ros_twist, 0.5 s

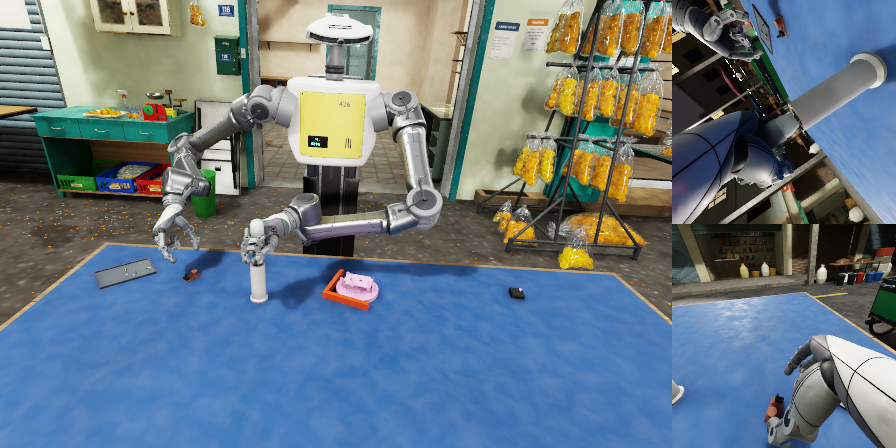R 478 -399 76, 25 53 -81, 88 -48 -4, 43, tips 12 10 131, 17 92 132, 7 47 80, -11 43 71. L 630 -159 160, 99 0 -14, 2 100 9, 0, tips 19 -51 133, 17 -65 134, 7 -41 79, -10 -36 71. Base. Camera 1391 39 628, -90 -1 -43, -3 100 5

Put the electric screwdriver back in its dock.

right_twist: {linear: {x: 0.000, y: 0.000, z: 0.000}, angular: {x: 0.00, y: 0.00, z: 0.00}}
right_gripper: {position: 0.044}
right_thumb: {thumb_x: 0.000, thumb_y: 0.000, thumb_z: 0.000}
right_index: {index_x: 0.000, index_y: 0.000, index_z: 0.000}
right_middle: {middle_x: 0.000, middle_y: 0.000, middle_z: 0.000}
right_ring: {ring_x: 0.000, ring_y: 0.000, ring_z: 0.000}
left_twist: {linear: {x: 0.001, y: -0.002, z: -0.010}, angular: {x: 0.00, y: 0.00, z: 0.00}}
left_gripper: {position: 0.000}
left_thumb: {thumb_x: 0.000, thumb_y: 0.000, thumb_z: 0.000}
left_index: {index_x: 0.000, index_y: 0.000, index_z: 0.000}
left_middle: {middle_x: 0.000, middle_y: 0.000, middle_z: 0.000}
left_ring: {ring_x: 0.000, ring_y: 0.000, ring_z: 0.000}
cmd_vel: {linear: {x: 0.000, y: 0.000}, angular: {z: 0.000}}
